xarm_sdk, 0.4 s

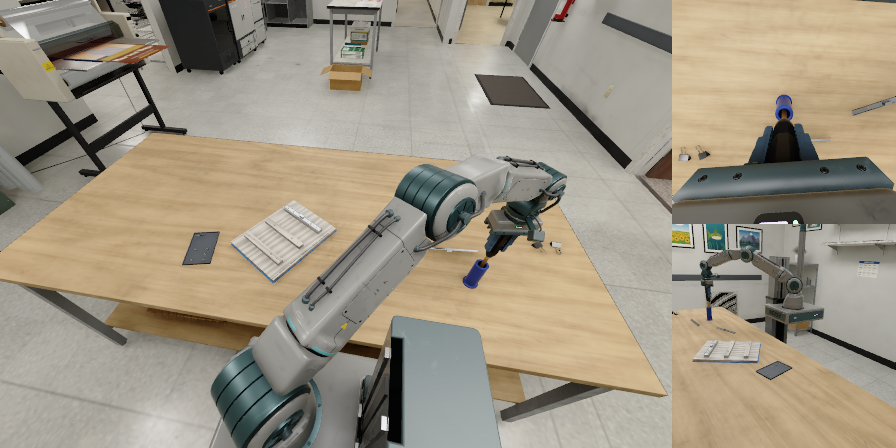R -419 -468 195, 1 0 -100, 99 15 0, 29. Base. Head -80 47. Camera -63 71 785, 12 -67 -73, -98 -17 0
arm.set_servo_cartesian([-419.0, -468.5, 195.1, 179.7, 0.1, 98.5])
arm.set_gripper_position(227)
base.move(0.0, 0.0, 0.0)
head.move(-80.0, 46.8)

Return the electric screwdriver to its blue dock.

arm.set_servo_cartesian([-419.3, -468.8, 162.3, 179.7, 0.1, 98.5])
arm.set_gripper_position(151)
